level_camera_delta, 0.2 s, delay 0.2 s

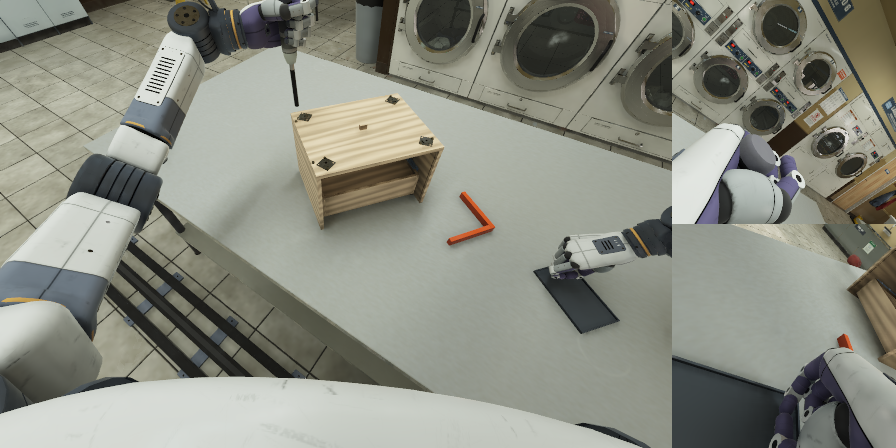R 512 577 266, -7 100 1, -100 -7 5, 0, tips 18 40 105, 19 53 107, 7 44 64, -10 43 57, -22 42 52. L -33 181 573, 90 0 -44, -44 5 -90, 0, tips 34 -65 102, 20 -40 66, 6 -39 66, -9 -34 61, -22 -33 58. Base. Camera 593, 0 81 58, 100 0 0

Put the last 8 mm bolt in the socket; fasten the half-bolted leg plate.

R500497500t500503498i501497498m500500500r500500500l501499500 L500500500500500501500t499498499i501493491m500493491r498491492l500492491 B500500500
